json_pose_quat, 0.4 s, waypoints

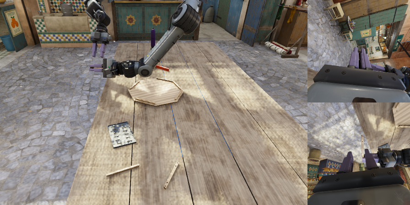R 429 -148 208, 53 27 -81, -46 89 -1, 36. L 523 -82 179, 38 -92 -8, -34 -22 91, 9. Base. Camera 1108 771 595, -67 -51 -54, -61 79 1
{"right": {"position": [0.429, -0.148, 0.208], "rotation": [0.302, -0.225, 0.924, 0.070], "gripper": 0.036}, "left": {"position": [0.523, -0.082, 0.179], "rotation": [0.623, 0.736, -0.009, 0.264], "gripper": 0.009}, "base": [0.000, 0.000, 0.000]}

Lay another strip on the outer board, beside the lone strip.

{"right": {"position": [0.453, -0.141, 0.193], "rotation": [0.298, -0.169, 0.938, 0.052]}, "left": {"position": [0.521, -0.103, 0.182], "rotation": [0.627, 0.703, -0.086, 0.324], "gripper": 0.000}}
